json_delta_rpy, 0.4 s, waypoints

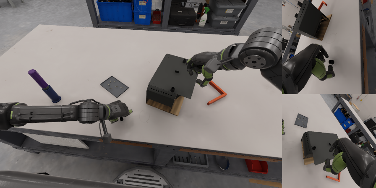R 451 -152 241, 3 1 -100, 87 49 3, 15, tips 17 26 106, 18 67 108, 6 44 74, -10 40 66, -21 39 59. L 375 135 16, 18 13 -98, -59 81 -1, 16, tips 17 -25 107, 17 -69 108, 6 -43 74, -10 -40 66, -21 -39 60. Base. Head 6 53. Camera 96 8 595, 60 6 -80, 11 -99 0

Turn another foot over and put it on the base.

{"right": {"position": {"x": 0.0, "y": 0.0, "z": 0.1}, "grip": 0.16, "thumb": {"thumb_x": 0.1, "thumb_y": 0.0, "thumb_z": 0.0}, "index": {"index_x": 0.3, "index_y": 0.3, "index_z": -0.3}, "middle": {"middle_x": 0.0, "middle_y": 0.1, "middle_z": -0.7}, "ring": {"ring_x": 0.0, "ring_y": 0.0, "ring_z": 0.1}, "little": {"little_x": 0.2, "little_y": 0.0, "little_z": 0.0}}, "left": {"position": {"x": 2.8, "y": 0.1, "z": -2.3}, "rotation": {"roll": -8.2, "pitch": 8.5, "yaw": -8.7}, "thumb": {"thumb_x": 0.0, "thumb_y": -0.1, "thumb_z": 0.0}, "index": {"index_x": 0.0, "index_y": 0.0, "index_z": -0.1}, "middle": {"middle_x": 0.0, "middle_y": 0.0, "middle_z": 0.1}, "ring": {"ring_x": -0.1, "ring_y": 0.0, "ring_z": -0.5}, "little": {"little_x": 0.2, "little_y": 0.1, "little_z": 0.0}}, "base": {"forward": 0.1, "left": 0.0, "turn_left": 0.0}}
